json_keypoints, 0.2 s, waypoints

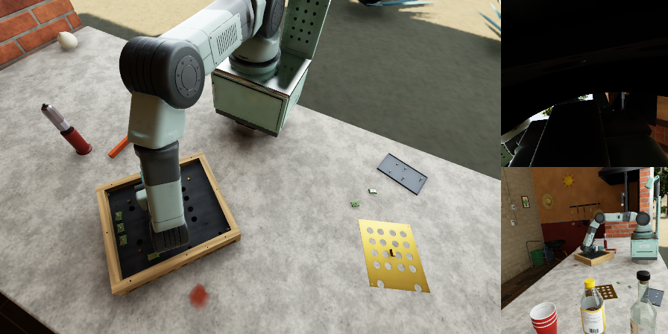R 402 -141 93, -59 -78 -20, 80 -60 0, 28. Camera 604 231 644, -51 -19 -84, -44 89 6
{"arm": {"points": [473.1, -46.5, 116.8, 383.1, -126.1, 93.4, 421.4, -154.9, 93.4]}}

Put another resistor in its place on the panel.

{"arm": {"points": [473.0, -46.5, 115.2, 384.6, -127.2, 91.4, 419.9, -153.8, 91.4]}}
